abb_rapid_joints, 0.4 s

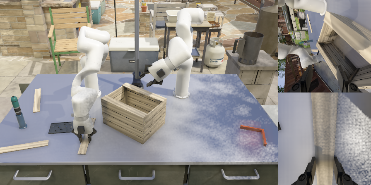R joints 43 31 -40 120 32 39 -16, 559 -293 26, 0 0 -100, 3 100 0, 41. L joints 6 -24 11 139 63 64 -16, 390 53 311, 0 -78 -62, 6 62 -78, 58. Camera 1581 5 976, -85 1 -53, 1 100 0
T_ROB_R: MoveAbsJ [43.1,31.3,-39.6,120.3,32.0,38.9,-16.1], vmax, fine, tool0;
T_ROB_R: g_MoveTo 41.5;
T_ROB_L: MoveAbsJ [6.5,-24.1,11.2,139.4,62.9,63.5,-16.3], vmax, fine, tool0;
T_ROB_L: g_MoveTo 57.6;

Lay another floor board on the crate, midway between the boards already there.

T_ROB_R: MoveAbsJ [44.3,29.1,-41.3,120.3,29.7,40.8,-14.6], vmax, fine, tool0;
T_ROB_R: g_MoveTo 32.8;
T_ROB_L: MoveAbsJ [9.0,-16.3,1.4,137.5,79.9,72.1,-53.5], vmax, fine, tool0;
